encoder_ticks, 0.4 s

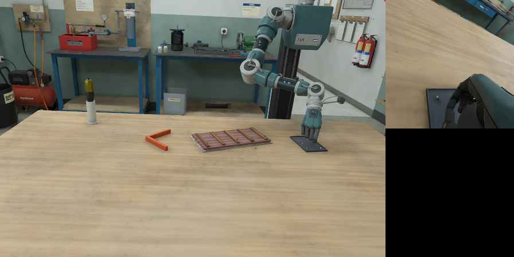R joints 38 25 -67 88 7 -75 90, 572 -56 18, 7 9 -99, 90 -44 2, 0, tips 17 40 106, 19 53 108, 6 43 69, -10 41 62, -22 40 56. Torso joints 751. Base. Camera 1688 -604 527, -92 2 -38, 1 100 4
2485,2336,1287,3052,2122,1192,3073,0,17,40,106,19,53,108,6,43,69,-10,41,62,-22,40,56,751,0,0,2048

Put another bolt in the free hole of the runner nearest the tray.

2550,2461,1224,3182,2210,1183,2822,1,17,41,105,19,52,107,6,43,71,-10,41,63,-21,39,56,752,0,0,2048
